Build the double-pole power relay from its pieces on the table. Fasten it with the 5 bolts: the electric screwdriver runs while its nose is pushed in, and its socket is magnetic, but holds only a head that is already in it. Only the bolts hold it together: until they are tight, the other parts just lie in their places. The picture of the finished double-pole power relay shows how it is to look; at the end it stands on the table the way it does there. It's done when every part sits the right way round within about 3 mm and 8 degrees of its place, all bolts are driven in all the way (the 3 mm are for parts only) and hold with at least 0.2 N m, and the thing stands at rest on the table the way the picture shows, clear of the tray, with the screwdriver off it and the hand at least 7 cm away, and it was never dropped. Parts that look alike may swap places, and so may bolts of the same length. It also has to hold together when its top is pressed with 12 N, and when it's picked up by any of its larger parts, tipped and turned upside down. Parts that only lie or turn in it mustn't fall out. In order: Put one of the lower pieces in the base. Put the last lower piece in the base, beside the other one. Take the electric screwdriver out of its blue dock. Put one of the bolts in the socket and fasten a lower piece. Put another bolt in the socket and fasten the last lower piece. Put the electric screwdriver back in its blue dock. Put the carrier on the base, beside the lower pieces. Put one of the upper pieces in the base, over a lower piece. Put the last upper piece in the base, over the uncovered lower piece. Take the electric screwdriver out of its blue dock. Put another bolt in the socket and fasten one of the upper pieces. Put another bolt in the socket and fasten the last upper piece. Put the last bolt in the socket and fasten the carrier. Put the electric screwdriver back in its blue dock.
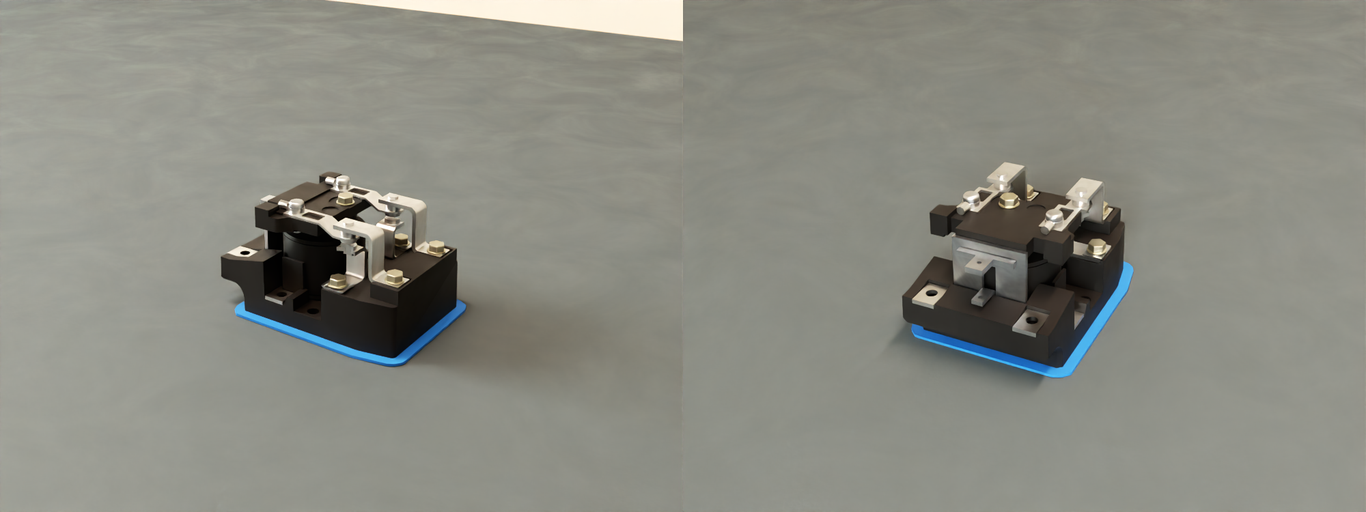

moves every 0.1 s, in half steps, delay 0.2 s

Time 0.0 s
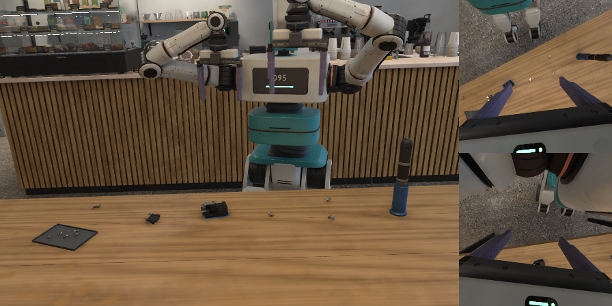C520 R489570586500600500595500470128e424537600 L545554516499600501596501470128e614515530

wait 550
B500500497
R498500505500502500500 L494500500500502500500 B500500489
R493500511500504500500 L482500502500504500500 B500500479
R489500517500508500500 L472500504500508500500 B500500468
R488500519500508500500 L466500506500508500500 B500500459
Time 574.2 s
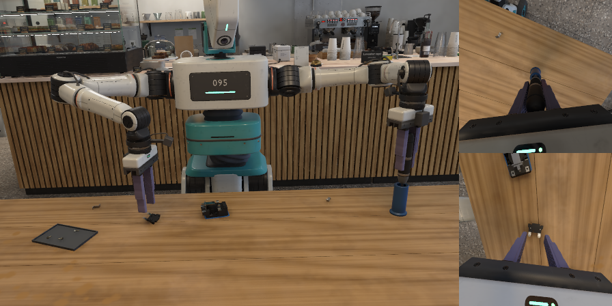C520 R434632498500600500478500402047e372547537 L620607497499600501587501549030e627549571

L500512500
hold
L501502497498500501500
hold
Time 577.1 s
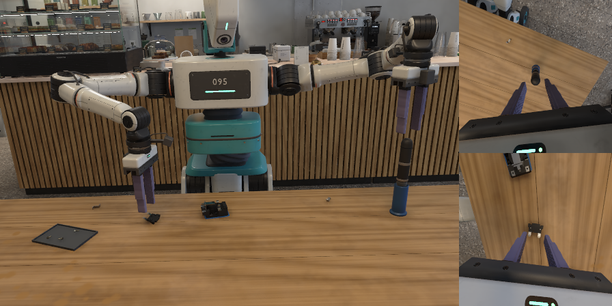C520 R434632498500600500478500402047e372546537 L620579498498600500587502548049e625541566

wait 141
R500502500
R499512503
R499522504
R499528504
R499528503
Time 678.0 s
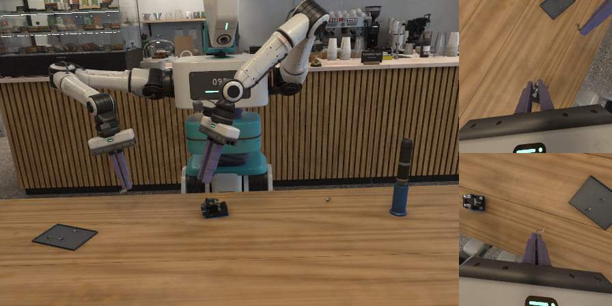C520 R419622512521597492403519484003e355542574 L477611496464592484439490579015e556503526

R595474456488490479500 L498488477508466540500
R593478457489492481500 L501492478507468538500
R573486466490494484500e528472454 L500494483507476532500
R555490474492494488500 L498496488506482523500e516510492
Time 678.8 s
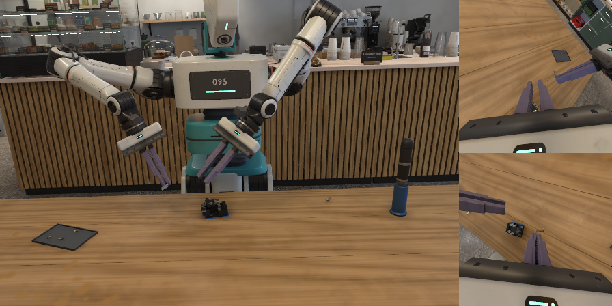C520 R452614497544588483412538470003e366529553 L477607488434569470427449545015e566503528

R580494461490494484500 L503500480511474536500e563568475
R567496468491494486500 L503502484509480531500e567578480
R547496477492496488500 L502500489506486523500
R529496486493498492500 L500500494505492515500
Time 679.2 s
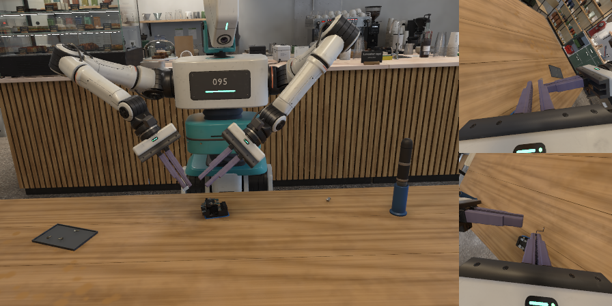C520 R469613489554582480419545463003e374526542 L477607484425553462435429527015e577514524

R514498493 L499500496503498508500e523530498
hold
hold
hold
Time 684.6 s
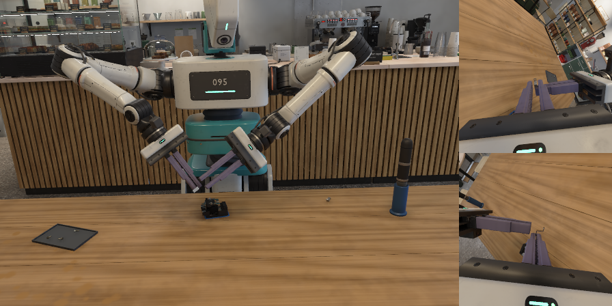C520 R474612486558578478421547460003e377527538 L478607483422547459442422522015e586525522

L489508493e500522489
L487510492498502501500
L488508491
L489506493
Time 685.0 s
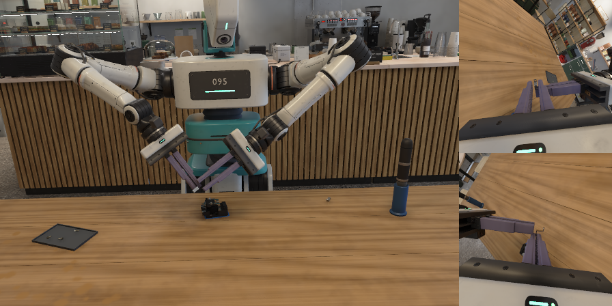C520 R474612486558578478421547460003e377527538 L476609481422547459442422522015e585527521

L492502496
hold
hold
hold
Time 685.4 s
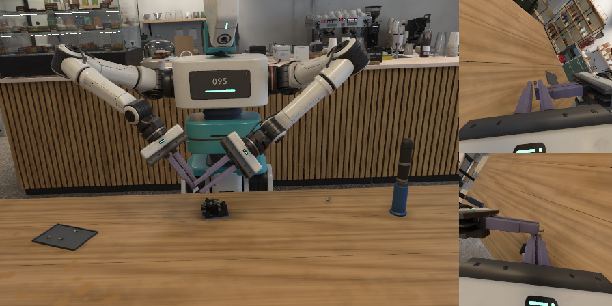C520 R474612486558578478421547460003e377527538 L474610480421546459442422523015e584530519

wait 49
L499500498498498501500
L499502498499498503484
hold
hold
hold
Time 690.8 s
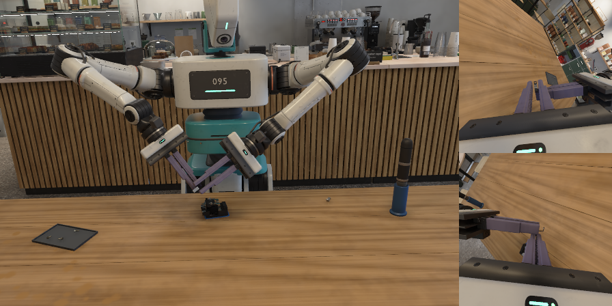C520 R474612486558578478421547460003e377527538 L474610480421545458443421523015e584530519

hold
hold
hold
hold
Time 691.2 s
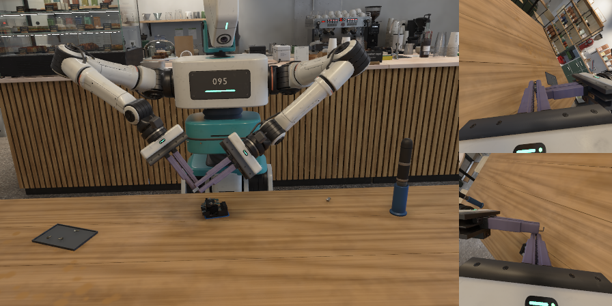C520 R474612486558578478421547460003e377527538 L474610480421545458443421523007e584531519

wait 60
R500500500500500500514
R500500500500500500510
hold
L499500498
hold
Le516520503
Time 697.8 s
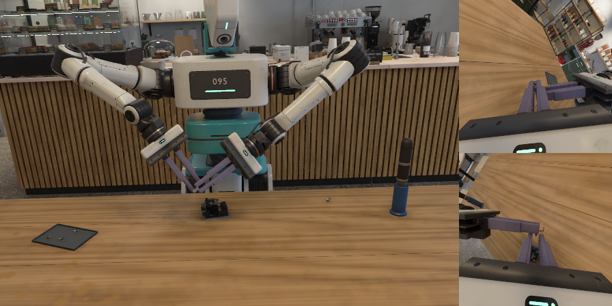C520 R474612486558578478421547460017e377527538 L474610480421545458443421523007e584531519

Le529538505
Le532542506
Le528542507
Re502498499 Le525542506
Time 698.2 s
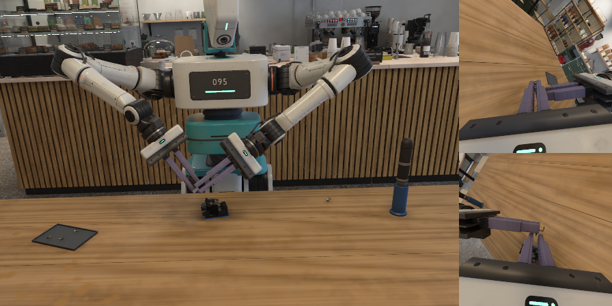C520 R474612486558578478421547460013e377527538 L474610480421545458443421523007e587535519

Le524540507
Le520540508
Re500500500 Le518540509
Le518540509
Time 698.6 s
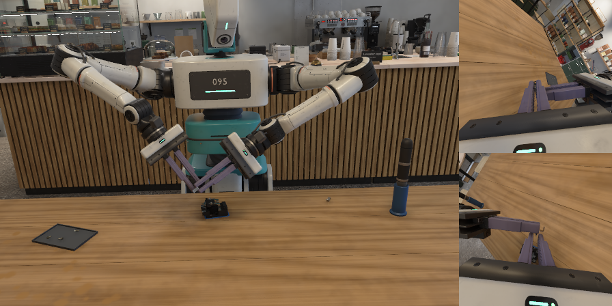C520 R474612486558578478421547460013e377527538 L474610480421545458443421523007e592544520

Le516542509
Re501498497 Le514546510
Le515546512
Le513548512
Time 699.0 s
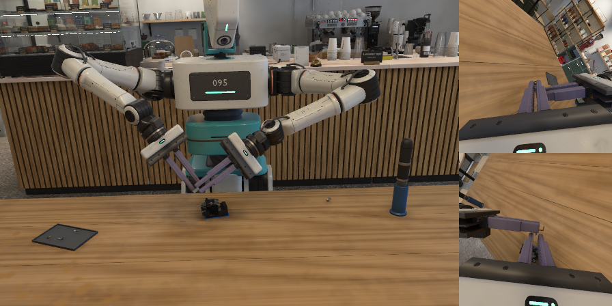C520 R474613486558578478421547460013e377528538 L474610480421545458443421523007e596552522

Le512554515
R497498503 L502496499502498499500
R492496507 L503492497504496501500e503504501
R483496512501498502500e486498515 L504488501515492499500
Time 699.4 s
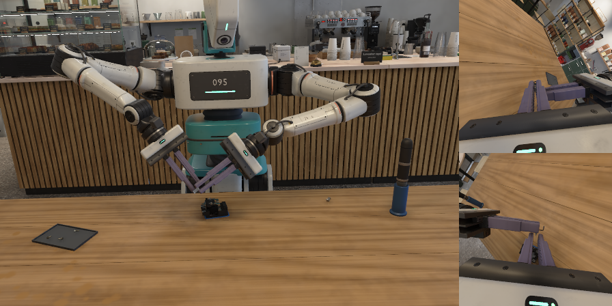C520 R474612486558578478421547460013e377527538 L474610479421546458442421523007e599563525

R479494518499496504500 L507484513527486497500
R471496521497494510500 L508478523536478494500e492468490
R461504522497490516500 L513478530542470494500
R450506522497484522500 L516476533546464492500
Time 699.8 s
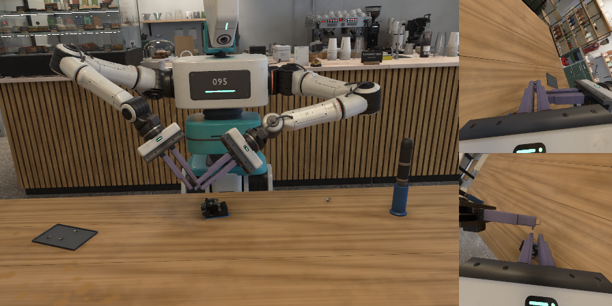C520 R471611489557579478421546459013e375526541 L475607480425551459441420510007e599559524

R443508524499480526500 L516476533543460491500
R436512529497476529500 L516484533541458490500
R431512533499474532500 L516494533539454490500e462462477
R428512532501472534500 L516504534539452490500
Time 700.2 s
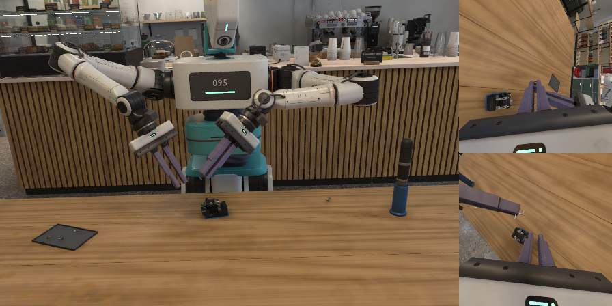C520 R461613494546587482420532449013e372525546 L478602488439568460440427467007e595553522

R427514532501472534500 L518510534536452489500
R427516532502472531500e491496512 L518522532535452490500
R430512529504472528500 L518532534535452490500
R437510526505476526500 L519542536532450489500
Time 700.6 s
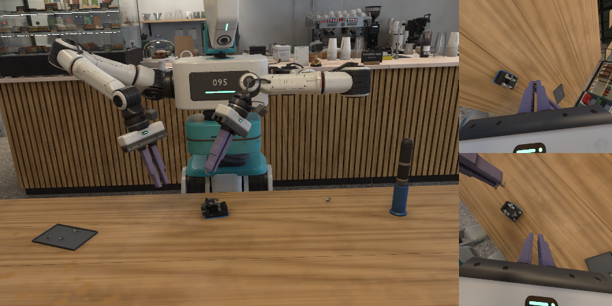C520 R445616501527596489427513432013e370522551 L482602495458584465455447428007e587546517

R447508523506478523500 L518550534530448487500
R455506518507482519500 L518554532525448487500
R462504513505486515500 L518556532520448484500
R474502509504490511500 L514554529514454486500
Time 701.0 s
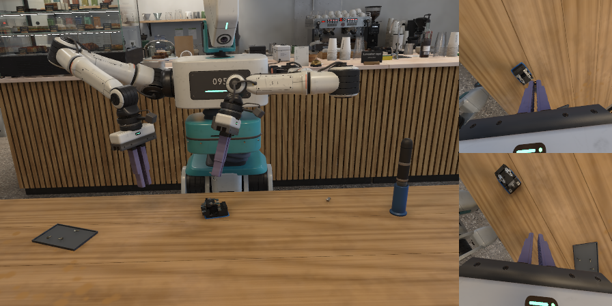C520 R431618508509599496441502419013e369521553 L486611503478594474484470406007e577546512

R482502509503492508500 L511552524509466490500e465516491
L508546516506480494500
R497500503501500502500 L505532507503490497500
L501520502
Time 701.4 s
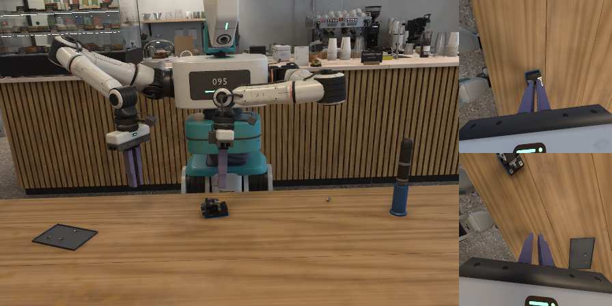C520 R424619510501600500448500415013e369521554 L489624509495598481515482403007e567550509

R500500500
hold
L500500500
hold
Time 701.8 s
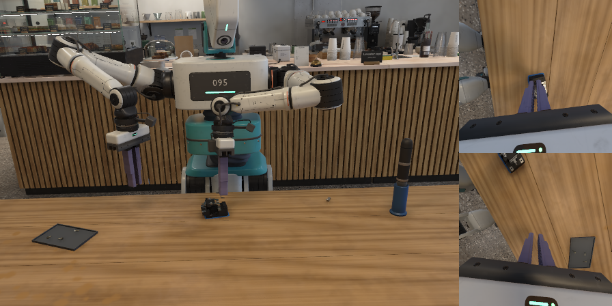C520 R424619510500600500448500415013e369521554 L490629510497598482519483403007e566552509

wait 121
L500506500
L499514503500502500500
L497518503
L498516501
L498512501
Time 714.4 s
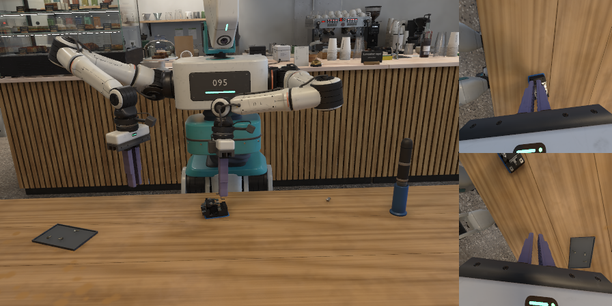C520 R424619510500600500448500415013e369521554 L490630510497598482518483403007e566553509

L499508503
L501504502
L500504500502500499500
hold
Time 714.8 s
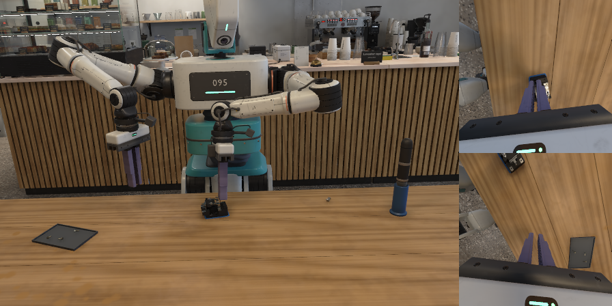C520 R424619510500600500448500415013e369521554 L489633511497598482518483403007e565555509

hold
hold
hold
hold
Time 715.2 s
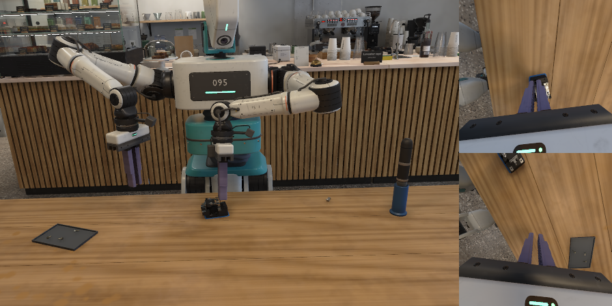C520 R424619510500600500448500415013e369521554 L489633511497598483518484403007e565555509

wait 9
L503502501
L503502503
L504500505
L504500505
L503502503504500501500
L503502503514500504500
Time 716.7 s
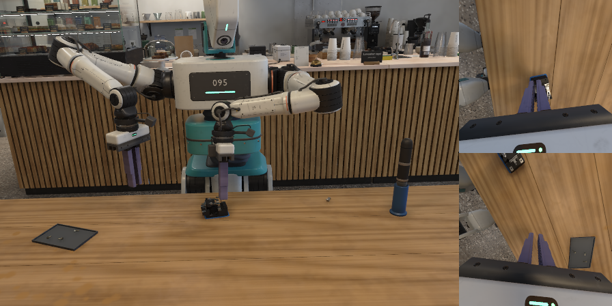C520 R424619510500600500448500415013e369521554 L490633511497598483518483403007e565555509

L503502501520500503500
L502502499522500503500
L502502499518500502500
L502502499509500501500
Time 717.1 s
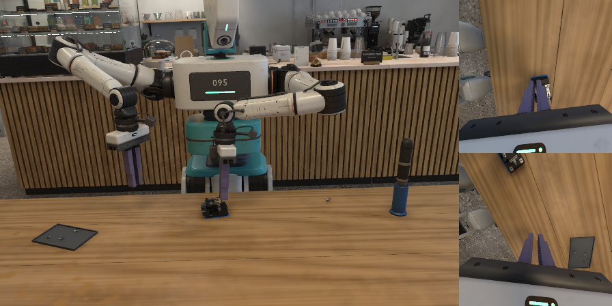C520 R424619510500600500448500415013e369521554 L490633511495600493518495402007e568556510

hold
hold
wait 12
L500502500502500499515
L500502500502500499505
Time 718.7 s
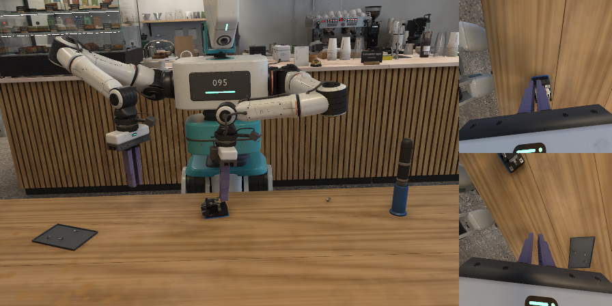C520 R424619510500600500448500415013e369521554 L490633511494600499518501402007e570557510

hold
hold
hold
hold
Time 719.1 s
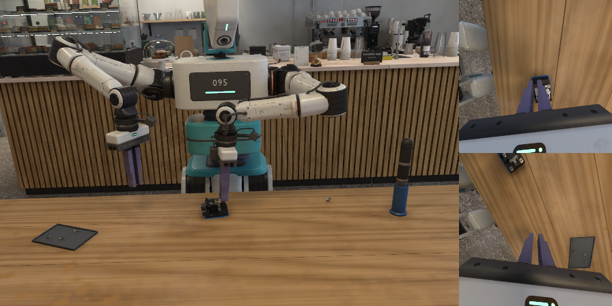C520 R424619510500600500448500415013e369521554 L490633511494600500518501402012e570558510

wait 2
L500496500
L502486499
L502478499
L503474501
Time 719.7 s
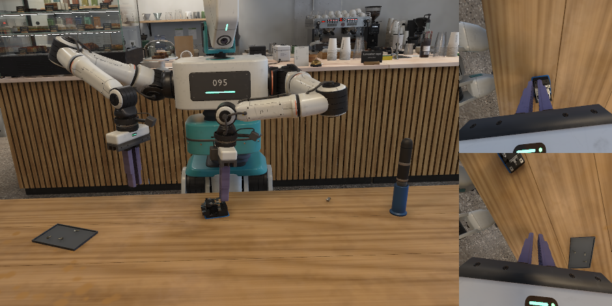C520 R424619510500600500448500415013e369521554 L490633511494600500518501402012e570558510

L503476501
L502486499
hold
L500500500
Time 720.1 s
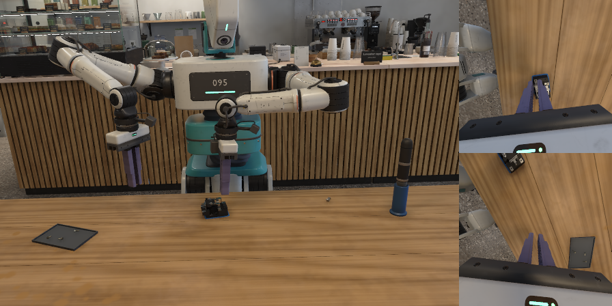C520 R424619510500600500448500415013e369521554 L491627511494600500518501402012e571555510

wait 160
L500490500
L502478499500502500505
L513476502499512498500e514478504
L532478506497526499500
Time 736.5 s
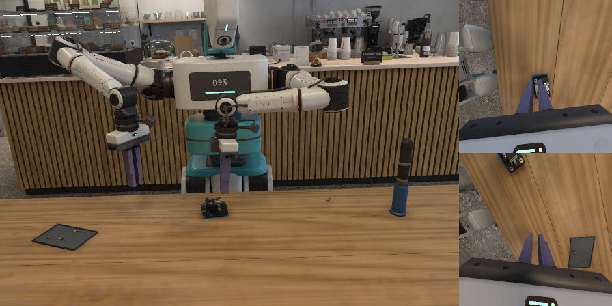C520 R424619510500600500448500415013e369521554 L491626511494600500518501402012e571554510

L554488509497540499500
L572504511497552499500
L579512513497558497500
L581512512497562497500
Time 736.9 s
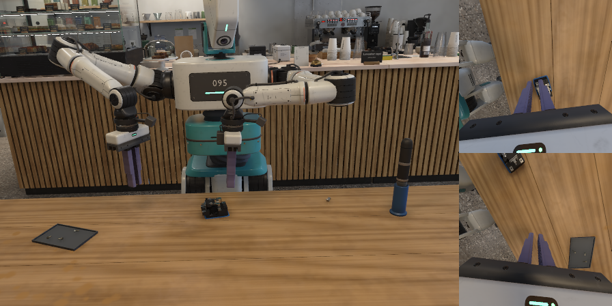C520 R424619510500600500448500415013e369521554 L498622512494600500499499400017e578551512

L581510512499564496500e573498544
Re501496496 L581510512499564496500
L581506512497562497500
L581508514497562497500
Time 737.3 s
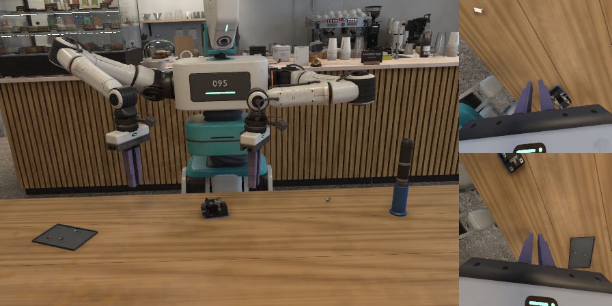C520 R424619510500600500448500415013e369522554 L516625515496600499454497411017e594552521

L583512513499564496500
L582510511499564496500
L583510513499564496500
L581510514499564496500
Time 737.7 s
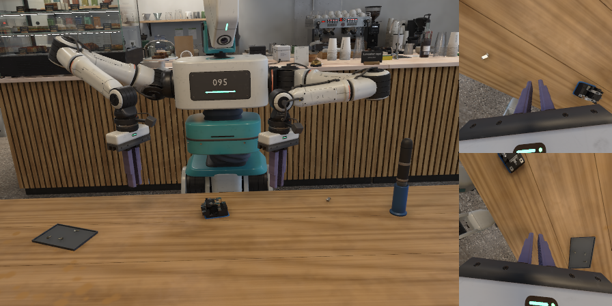C520 R424619510500600500448500415013e369521554 L535626518497600498418497443017e610552535

L581512514499564496500
L581512512499564496500
L578512511501562497500
L578512511501560497500
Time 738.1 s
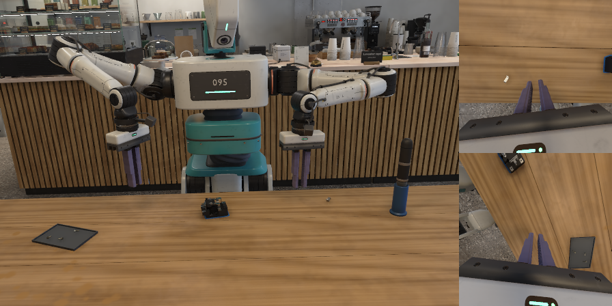C520 R424619510500600500448500415013e369521554 L553629520498600498401498489017e622554554

L569510510499554498500
L557506505499544498500
L541504502499532498500
L527504503499522498500
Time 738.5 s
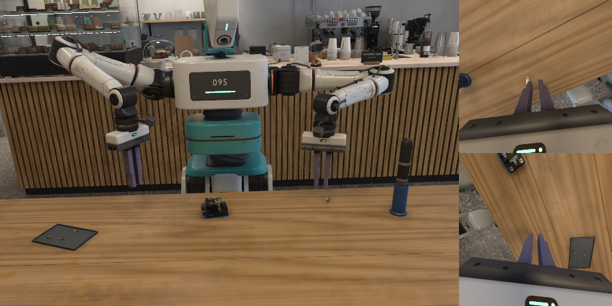C520 R424619510500600500448500415013e369521554 L570631523499600498406499534017e627555572

L514502504499512498500
hold
hold
hold
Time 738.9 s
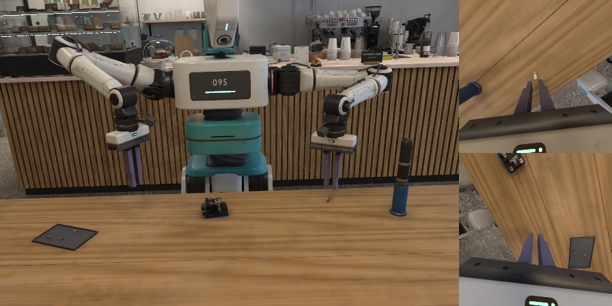C520 R424619510500600500448500415013e369521554 L577632523499600498413501550017e628555578

hold
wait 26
R497498497
R490496495
R482494491497502499500
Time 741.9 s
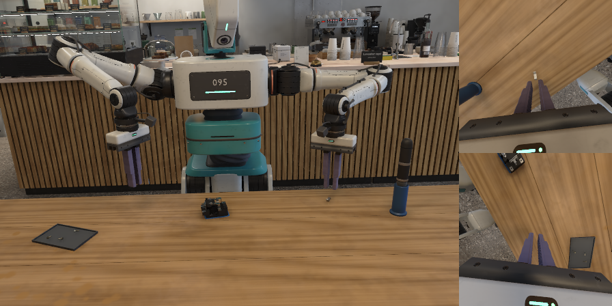C520 R424619510500600500448500415013e369521554 L577632523500600498413501550017e628555578

R474490488496506499500e488500519
R467486484496506499500
R460484482495506498500e483502531
R455482482495508498500
